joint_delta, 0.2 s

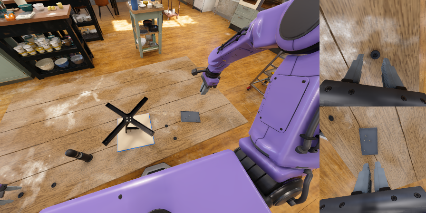R joints 153 6 -19 109 19 -51 91, 461 -380 282, 1 0 -100, 98 -17 1, 13. L joints 153 124 35 64 -89 -96 59, 255 731 43, 0 0 -100, -94 33 0, 42. Torso joints 809. Base. Camera 119 -19 753, 54 -15 -83, -27 -96 0

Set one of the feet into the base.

L500501498500498505497500 B500500500
